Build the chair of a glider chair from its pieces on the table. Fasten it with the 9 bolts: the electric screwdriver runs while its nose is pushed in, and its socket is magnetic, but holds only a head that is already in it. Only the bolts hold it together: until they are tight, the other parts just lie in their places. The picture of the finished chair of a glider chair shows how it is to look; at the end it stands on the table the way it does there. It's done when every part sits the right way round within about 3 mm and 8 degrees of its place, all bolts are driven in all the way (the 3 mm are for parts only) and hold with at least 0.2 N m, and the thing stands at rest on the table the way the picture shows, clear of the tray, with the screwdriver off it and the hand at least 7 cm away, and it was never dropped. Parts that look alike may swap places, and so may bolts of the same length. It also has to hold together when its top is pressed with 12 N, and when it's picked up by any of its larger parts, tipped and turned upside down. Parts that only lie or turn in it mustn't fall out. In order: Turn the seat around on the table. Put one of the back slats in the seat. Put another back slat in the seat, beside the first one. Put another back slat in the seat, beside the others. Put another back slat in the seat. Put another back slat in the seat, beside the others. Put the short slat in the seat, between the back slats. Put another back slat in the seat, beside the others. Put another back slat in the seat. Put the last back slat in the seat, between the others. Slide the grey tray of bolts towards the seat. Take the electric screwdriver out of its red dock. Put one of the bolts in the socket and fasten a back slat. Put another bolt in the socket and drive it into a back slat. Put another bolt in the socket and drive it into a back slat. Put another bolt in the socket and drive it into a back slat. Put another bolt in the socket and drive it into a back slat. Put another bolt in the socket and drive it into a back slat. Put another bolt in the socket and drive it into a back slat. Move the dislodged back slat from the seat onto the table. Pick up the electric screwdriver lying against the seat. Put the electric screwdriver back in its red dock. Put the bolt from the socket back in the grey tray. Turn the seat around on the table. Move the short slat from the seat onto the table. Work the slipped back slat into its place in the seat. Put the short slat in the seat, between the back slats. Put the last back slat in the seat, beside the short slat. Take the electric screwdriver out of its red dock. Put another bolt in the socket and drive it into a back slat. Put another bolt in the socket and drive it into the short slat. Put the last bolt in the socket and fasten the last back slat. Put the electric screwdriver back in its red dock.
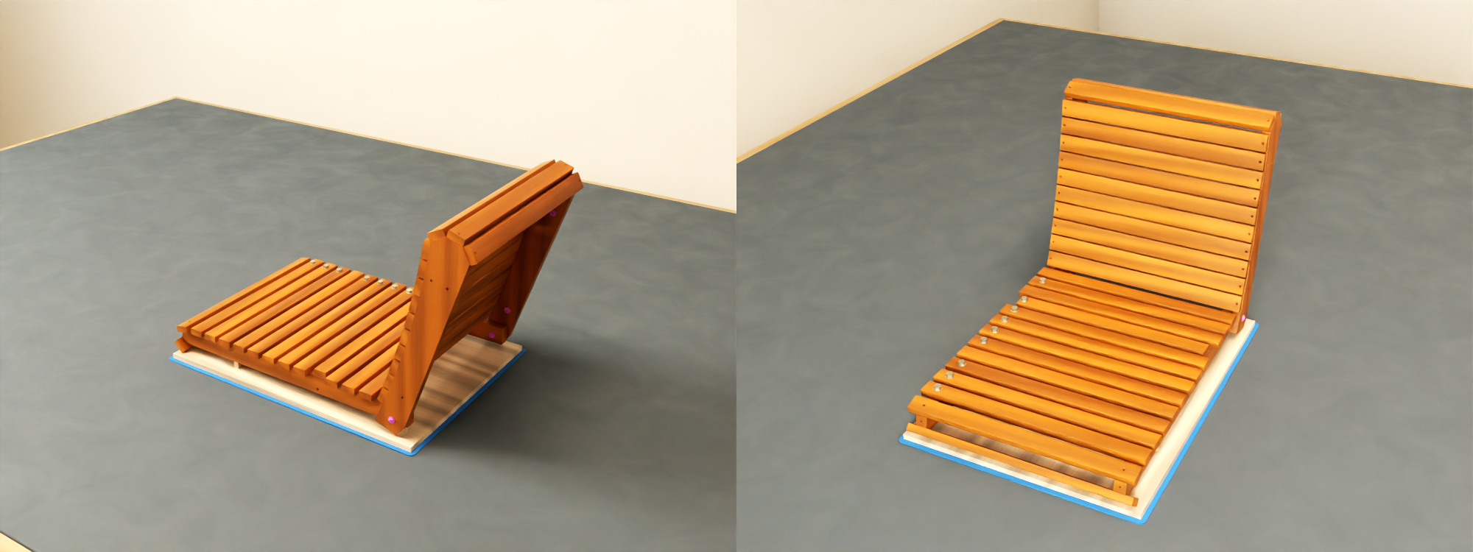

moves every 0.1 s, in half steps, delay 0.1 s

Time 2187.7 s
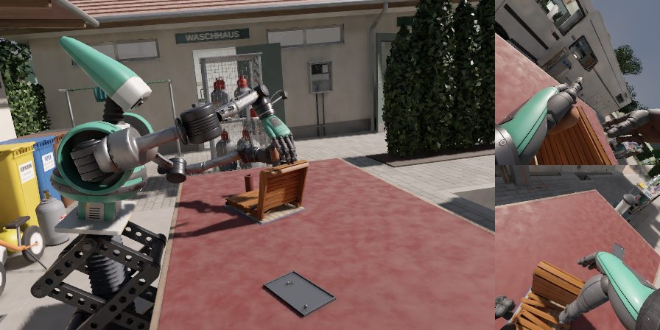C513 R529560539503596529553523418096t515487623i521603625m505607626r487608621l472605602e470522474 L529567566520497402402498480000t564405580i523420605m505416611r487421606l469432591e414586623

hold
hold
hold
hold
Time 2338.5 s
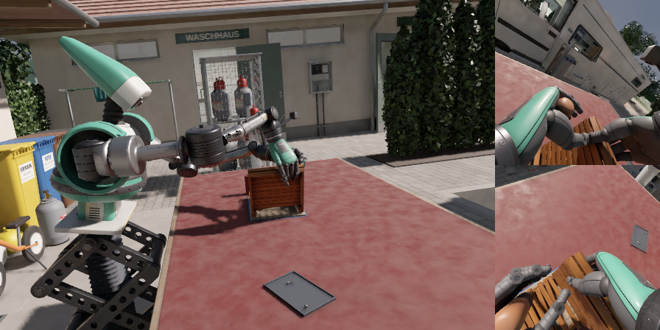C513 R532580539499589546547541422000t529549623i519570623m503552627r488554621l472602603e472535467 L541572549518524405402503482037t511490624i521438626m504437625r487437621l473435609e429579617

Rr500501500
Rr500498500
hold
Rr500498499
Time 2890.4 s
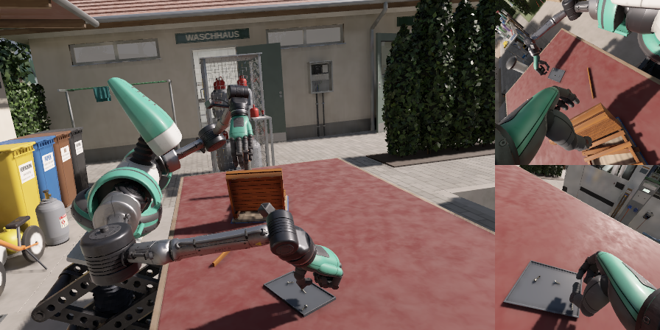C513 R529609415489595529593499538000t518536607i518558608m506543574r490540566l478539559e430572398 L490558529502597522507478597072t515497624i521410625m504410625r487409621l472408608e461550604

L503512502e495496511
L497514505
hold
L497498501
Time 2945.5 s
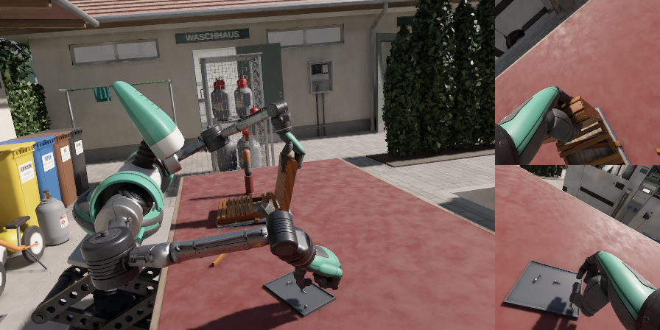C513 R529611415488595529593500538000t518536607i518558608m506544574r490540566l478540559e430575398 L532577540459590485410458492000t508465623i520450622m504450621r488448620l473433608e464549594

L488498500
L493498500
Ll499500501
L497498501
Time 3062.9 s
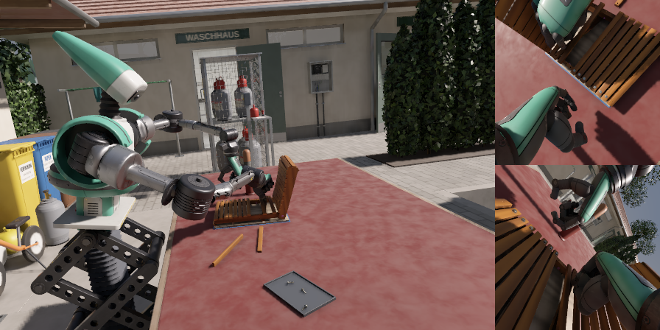C513 R511610568530589534497466594000t521544580i517548625m506543574r490540566l478538560e462566454 L471603593442581510421441518012t517472606i517434608m506457574r490460566l479461559e413532643

R501504506i500498500
R501504506
R500504507500498500500i500501500
R501502510
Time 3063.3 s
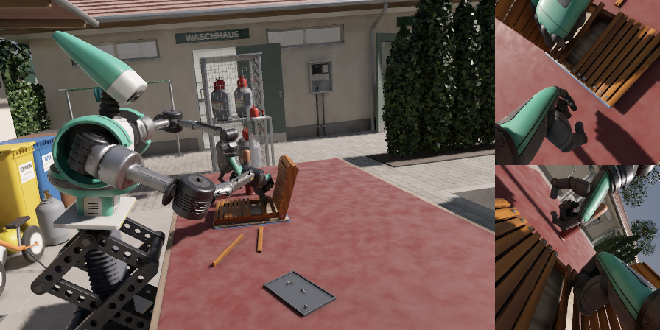C513 R511610569530589534497466594000t521544580i518545623m506543574r490540566l478538560e462566455 L471603593442581510421441518012t517472606i517434608m506457574r490460566l479461559e413532643

R501502510i499502501
R501502510
R502502508i499503501
R502504508503500499500i499506502
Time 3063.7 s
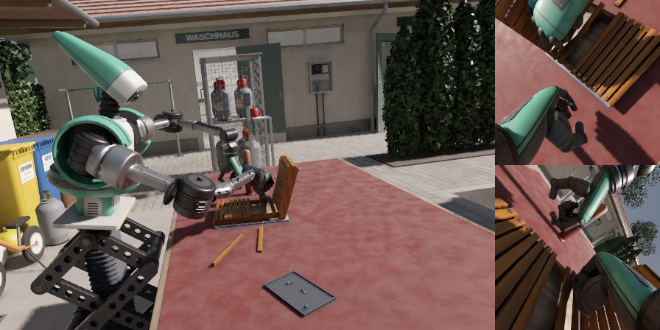C513 R511609570530589534496465594000t521544580i518544623m506543574r490540566l478538560e462566456 L471603593442581510421441518012t517472606i517434608m506457574r490460566l479461559e413532643

R501504506i499506502
R499504504500500500500
Ri499505502
R499504502i499506502
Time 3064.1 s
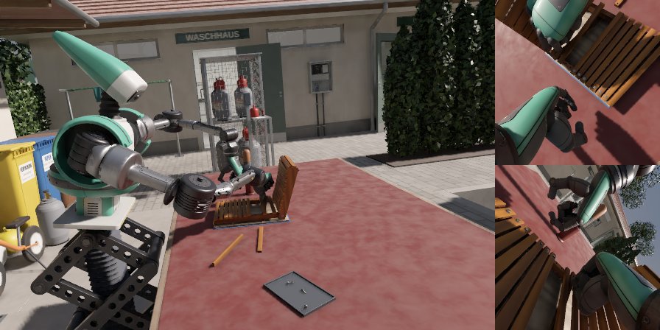C513 R511609571530589535496465593000t521544580i517547624m506543574r490540566l478538560e462566457 L471603593442581510421441518012t517472606i517434608m506457574r490460566l479461559e413532643

hold
hold
hold
Ri499502500
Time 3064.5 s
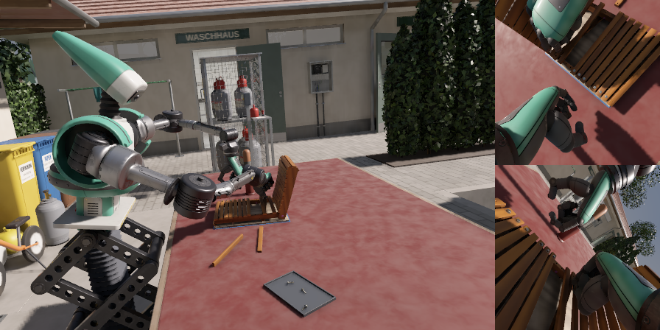C513 R511609571530589535496465594000t521544580i517550625m506543574r490540566l478538560e462566457 L471603593442581510421441518012t517472606i517434608m506457574r490460566l479461559e413532643

Ri500501500
hold
Ri500498500
hold
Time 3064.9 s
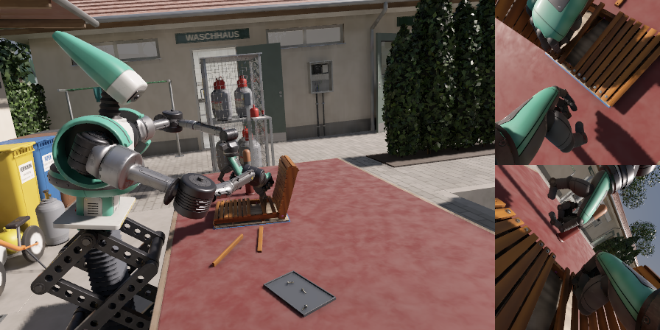C513 R511609571530589535496465593000t521544580i517551625m506543574r490540566l478538560e462566457 L471603593442581510421441518012t517472606i517434608m506457574r490460566l479461559e413532643

Ri500496499
Ri500499500
hold
Ri500499499
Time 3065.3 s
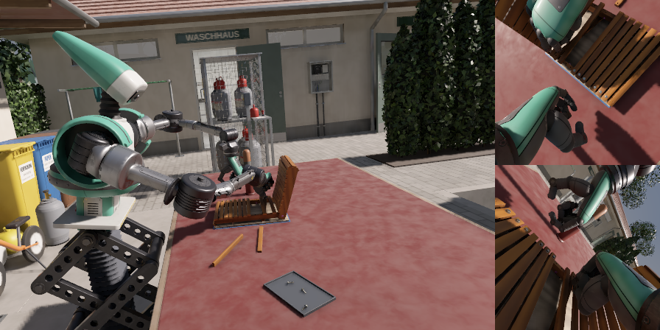C513 R511609571530589535496465593000t521544580i517550625m506543574r490540566l478538560e462566457 L471603593442581510421441518012t517472606i517434608m506457574r490460566l479461559e413532643

hold
Ri500499499
hold
Ri500501500
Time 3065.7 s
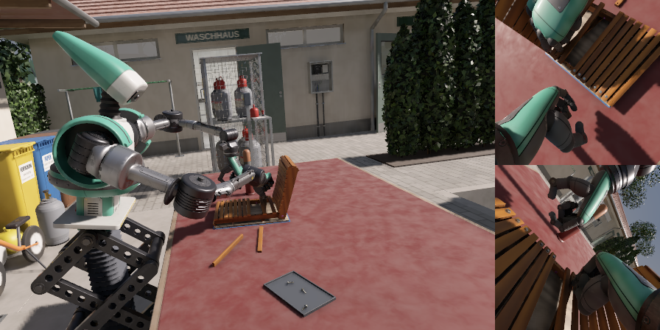C513 R511609571530589535496465593000t521544580i517547624m506543574r490540566l478538560e462566457 L471603593442581510421441518012t517472606i517434608m506457574r490460566l479461559e413532643

Ri500501500
hold
hold
hold
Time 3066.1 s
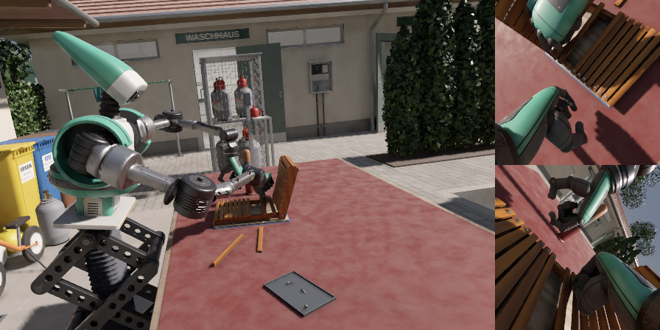C513 R511609571530589535496465593000t521544580i518546624m506543574r490540566l478538560e462566457 L471603593442581510421441518012t517472606i517434608m506457574r490460566l479461559e413532643

hold
hold
hold
hold
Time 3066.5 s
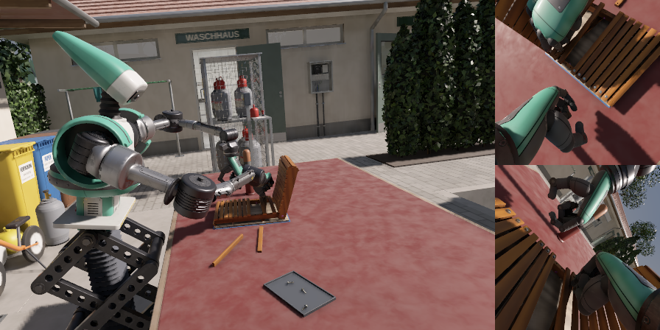C513 R511609571530589535496465593000t521544580i518546624m506543574r490540566l478538560e462566457 L471603593442581510421441518012t517472606i517434608m506457574r490460566l479461559e413532643

Ri499502501
hold
Ri499504501
hold
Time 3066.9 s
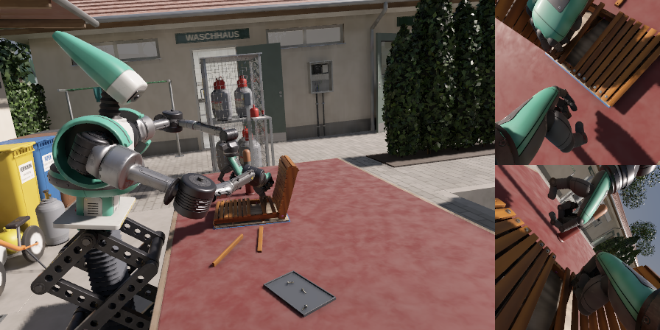C513 R511609571530589535496465593000t521544580i517547624m506543574r490540566l478538560e462566457 L471603593442581510421441518012t517472606i517434608m506457574r490460566l479461559e413532643

hold
Ri499504501
hold
Ri499505502
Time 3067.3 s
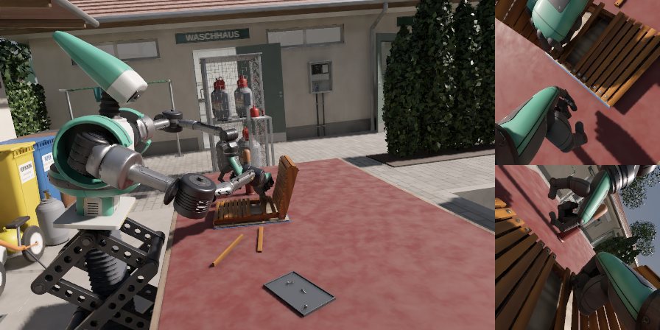C513 R511609571530589535496465594000t521544580i517547624m506543574r490540566l478538560e462566457 L471603593442581510421441518012t517472606i517434608m506457574r490460566l479461559e413532643

hold
hold
hold
Ri499503501
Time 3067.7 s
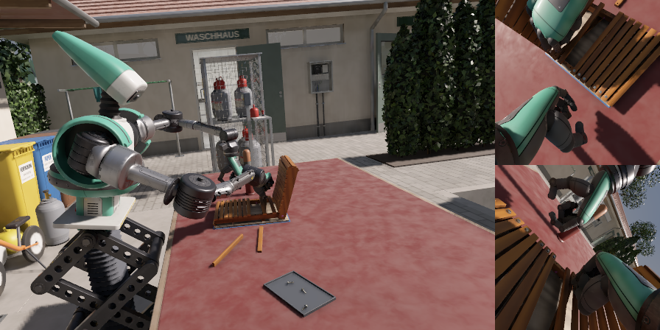C513 R511609571530589535496465593000t521544580i517549625m506543574r490540566l478538560e462566457 L471603593442581510421441518012t517472606i517434608m506457574r490460566l479461559e413532643

Ri499503501
Ri499502501
Ri500501500
hold
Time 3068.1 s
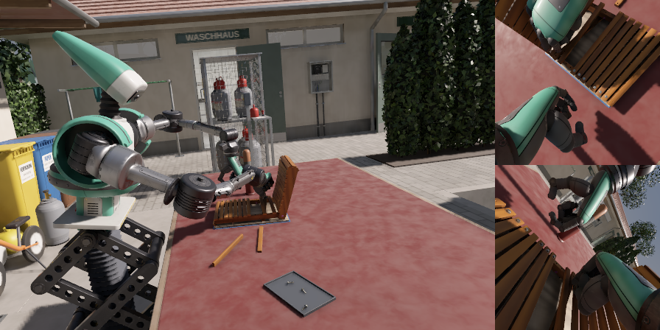C513 R511609571530589535496465593000t521544580i517551625m506543574r490540566l478538560e462566457 L471603593442581510421441518012t517472606i517434608m506457574r490460566l479461559e413532643

Ri500499500
hold
hold
hold
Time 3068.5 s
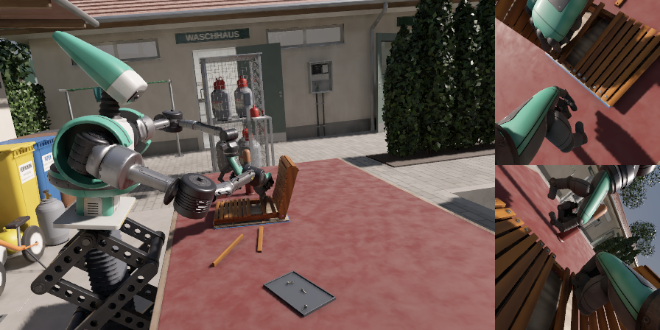C513 R511609571530589535496465593000t521544580i517550625m506543574r490540566l478538560e462566457 L471603593442581510421441518012t517472606i517434608m506457574r490460566l479461559e413532643

Ri500498499
hold
hold
Ri500497499
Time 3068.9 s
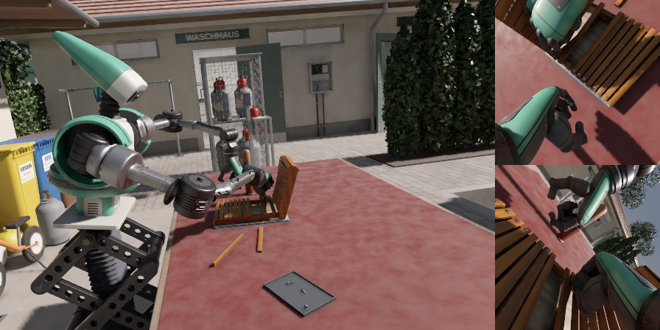C513 R511609571530589535496465593000t521544580i517550625m506543574r490540566l478538560e462566457 L471603593442581510421441518012t517472606i517434608m506457574r490460566l479461559e413532643

hold
hold
Ri500496499
hold
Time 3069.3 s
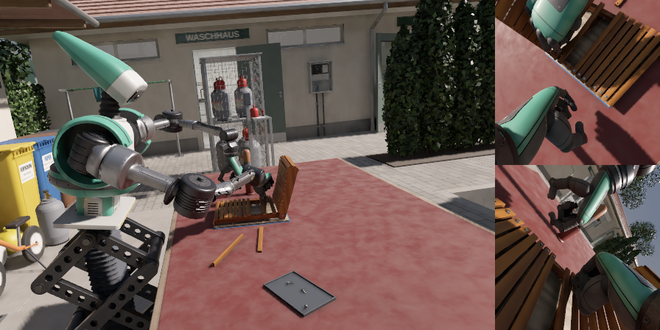C513 R511609571530589535496465593000t521544580i517550625m506543574r490540566l478538560e462566457 L471603593442581510421441518012t517472606i517434608m506457574r490460566l479461559e413532643

Ri500497499
Ri501496498
hold
Ri501496498
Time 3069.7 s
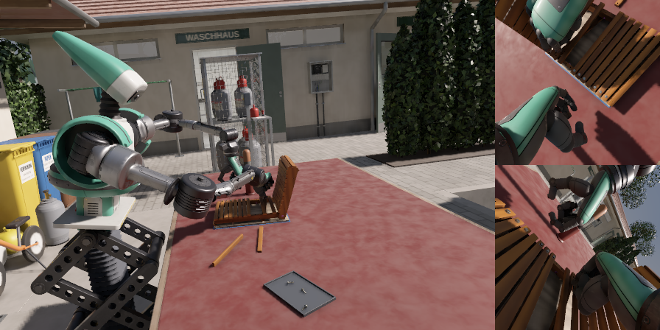C513 R511609571530589535496465593000t521544580i517548624m506543574r490540566l478538560e462566457 L471603593442581510421441518012t517472606i517434608m506457574r490460566l479461559e413532643

Ri500501500
Ri500498499
Ri499502501
Ri500496499
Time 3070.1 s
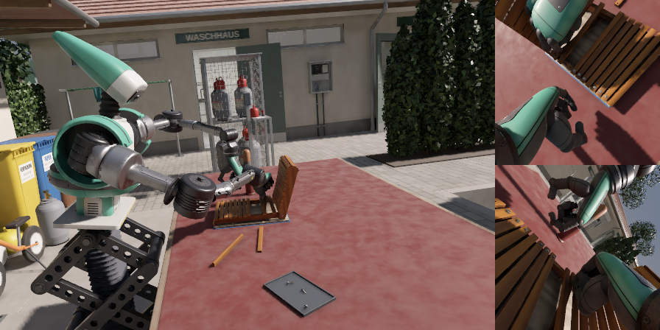C513 R511609571530589535496465593000t521544580i517547624m506543574r490540566l478538560e462566457 L471603593442581510421441518012t517472606i517434608m506457574r490460566l479461559e413532643

Ri500499500
Ri500497498
Ri501495498
Ri501496498
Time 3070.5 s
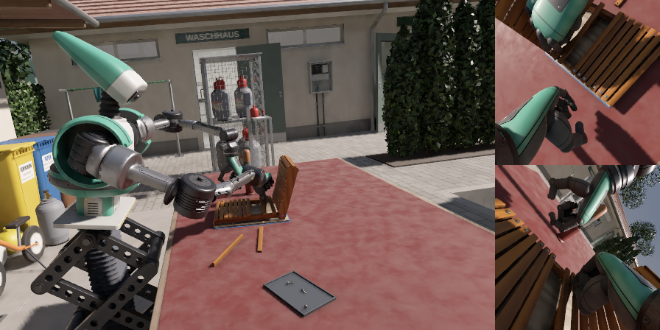C513 R511609571530589535496465593000t521544580i517547624m506543574r490540566l478538560e462566457 L471603593442581510421441518012t517472606i517434608m506457574r490460566l479461559e413532643

hold
Ri501495498
hold
hold
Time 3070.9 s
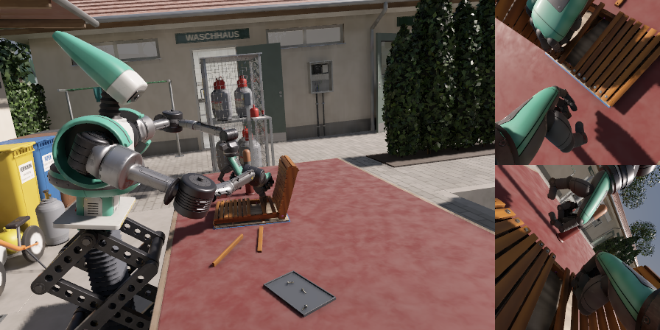C513 R511609571530589535496465593000t521544580i518544623m506543574r490540566l478538560e462566457 L471603593442581510421441518012t517472606i517434608m506457574r490460566l479461559e413532643

Ri501495497
Ri501495498
hold
Ri500497499
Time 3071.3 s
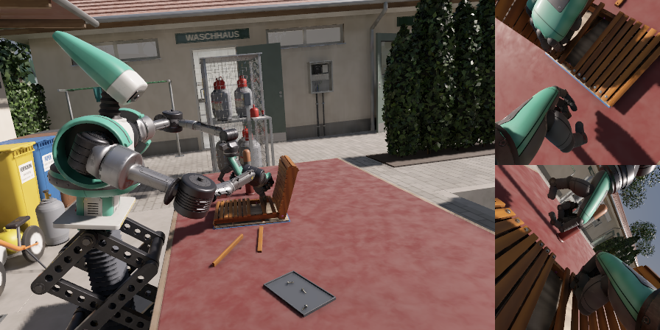C513 R511609571530589535496465593000t521544580i519540621m506543574r490540566l478538560e462566457 L471603593442581510421441518012t517472606i517434608m506457574r490460566l479461559e413532643

hold
hold
Ri500499499
hold
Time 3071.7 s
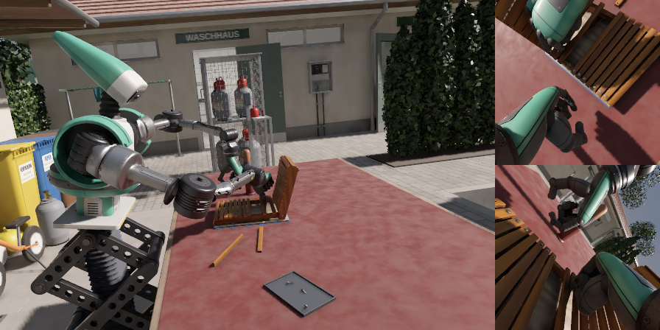C513 R511609571530589535496465594000t521544580i519539621m506543574r490540566l478538560e462566457 L471603593442581510421441518012t517472606i517434608m506457574r490460566l479461559e413532643

Ri500501500
hold
hold
hold
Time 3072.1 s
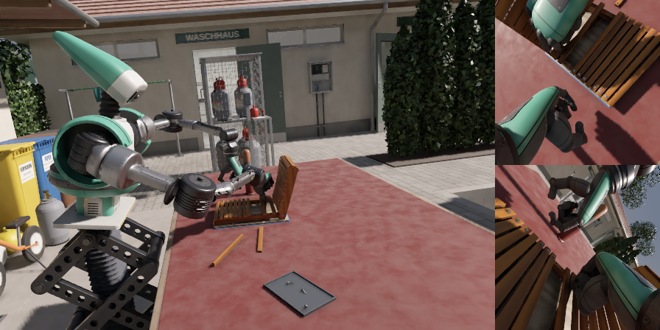C513 R511609571530589535496465594000t521544580i519539620m506543574r490540566l478538560e462566457 L471603593442581510421441518012t517472606i517434608m506457574r490460566l479461559e413532643

hold
hold
hold
hold
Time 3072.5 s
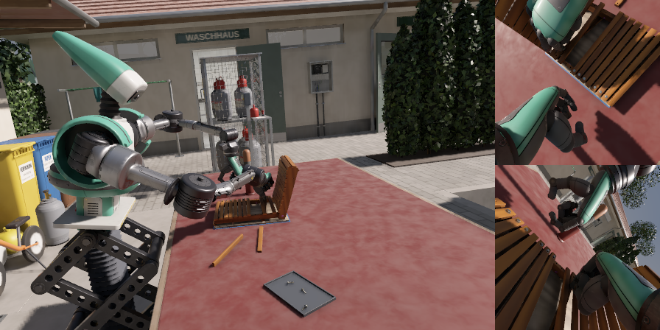C513 R511609571530589535496465594000t521544580i519539620m506543574r490540566l478538560e462566457 L471603593442581510421441518012t517472606i517434608m506457574r490460566l479461559e413532643

hold
hold
hold
hold
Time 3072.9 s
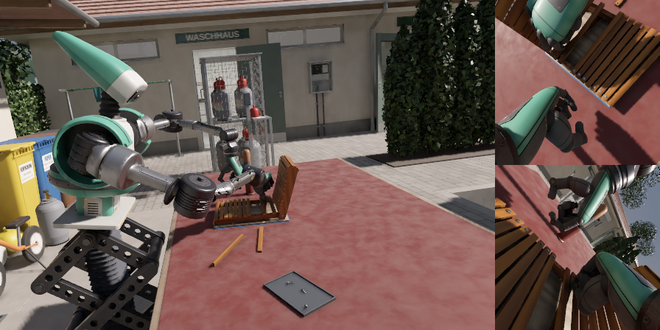C513 R511609571530589535496465594000t521544580i519539620m506543574r490540566l478538560e462566457 L471603593442581510421441518012t517472606i517434608m506457574r490460566l479461559e413532643

hold
hold
Ri499500500
hold
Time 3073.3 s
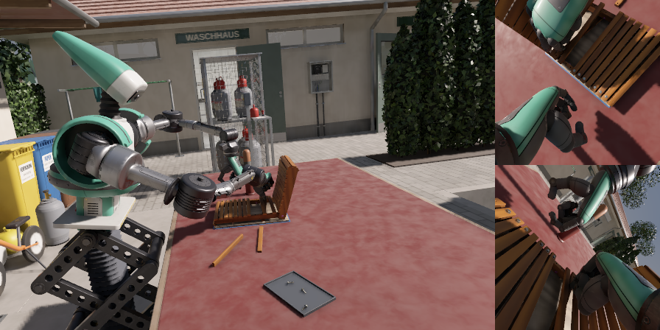C513 R511609571530589535496465594000t521544580i519539620m506543574r490540566l478538560e462566457 L471603593442581510421441518012t517472606i517434608m506457574r490460566l479461559e413532643

hold
hold
hold
hold
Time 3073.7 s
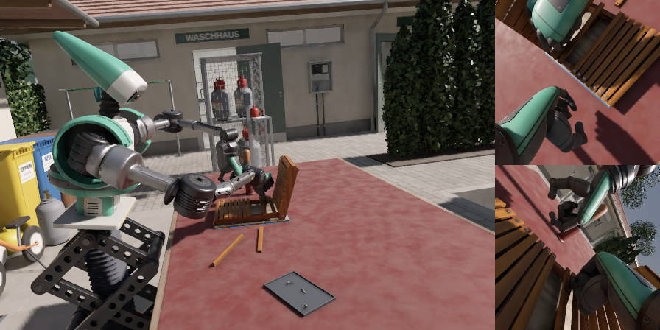C513 R511609571530589535496465594000t521544580i519539620m506543574r490540566l478538560e462566457 L471603593442581510421441518012t517472606i517434608m506457574r490460566l479461559e413532643

hold
hold
hold
hold
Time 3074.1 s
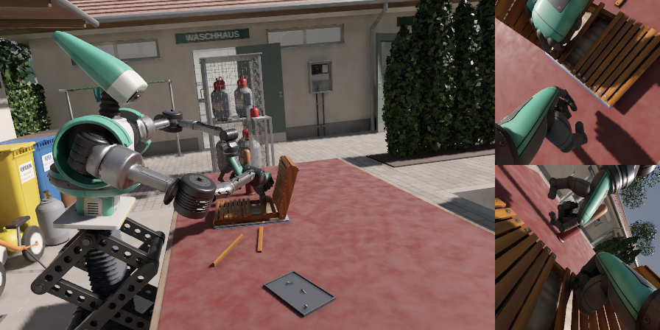C513 R511609571530589535496465594000t521544580i519539620m506543574r490540566l478538560e462566457 L471603593442581510421441518012t517472606i517434608m506457574r490460566l479461559e413532643

hold
hold
hold
hold
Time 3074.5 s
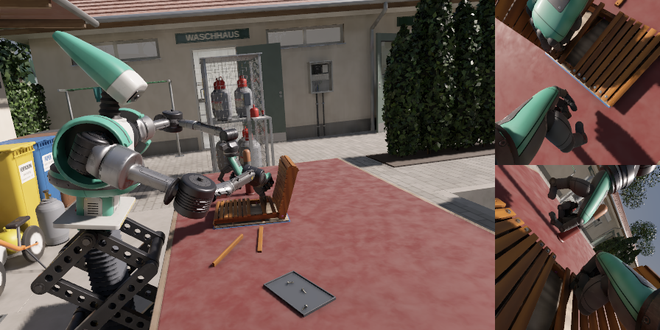C513 R511609571530589535496465594000t521544580i519539620m506543574r490540566l478538560e462566457 L471603593442581510421441518012t517472606i517434608m506457574r490460566l479461559e413532643

hold
hold
hold
hold
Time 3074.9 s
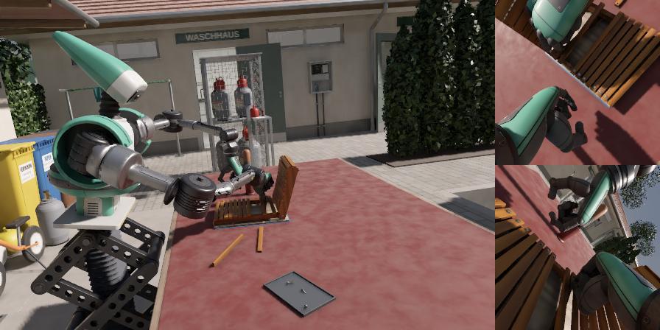C513 R511609571530589535496465594000t521544580i519539620m506543574r490540566l478538560e462566457 L471603593442581510421441518012t517472606i517434608m506457574r490460566l479461559e413532643

hold
hold
hold
hold
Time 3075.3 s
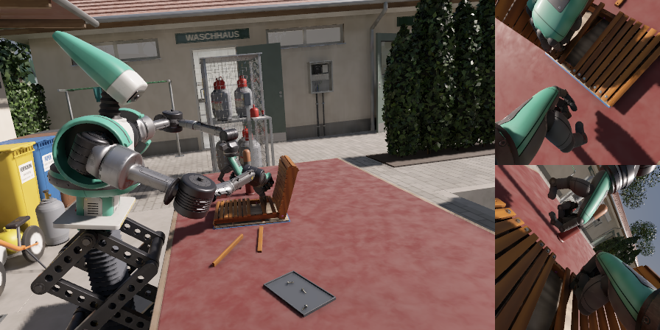C513 R511609571530589535496465594000t521544580i519539620m506543574r490540566l478538560e462566457 L471603593442581510421441518012t517472606i517434608m506457574r490460566l479461559e413532643

hold
R500500500
R500492500
R501488498505508503500
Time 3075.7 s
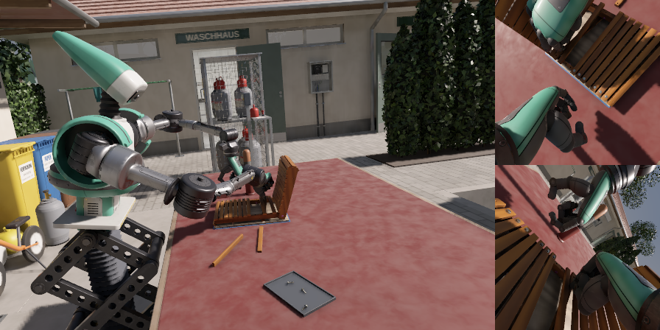C513 R511609571530589535496465594000t521544580i519539620m506543574r490540566l478538560e462566457 L471603593442581510421441518012t517472606i517434608m506457574r490460566l479461559e413532643

R499484494513520506500i499504502
R497492491519528508500i498507504
R496496488521532509500i499507503
R497500491521532509500i499505502
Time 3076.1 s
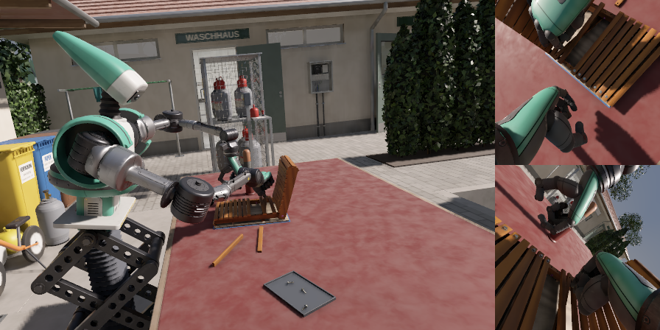C513 R511607570531587538510457590000t521544580i518545623m506543574r490540566l478538560e461568454 L471603593442581510421441518012t517472606i517434608m506457574r490460566l479461559e413532643

R497500491521532509500
R497504491521534509500
R498508489521534509500i500499500
R499510490516526508500i500499500
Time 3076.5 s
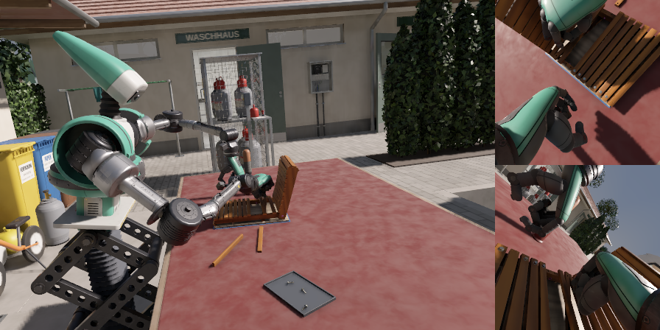C513 R510607568535583543533446578000t521544580i517548624m506543574r490540566l478538560e452581452 L471603593442581510421441518012t517472606i517434608m506457574r490460566l479461559e413532643

R499512494i500499500
R501508498i500501500
Ri500501500
Ri500501500
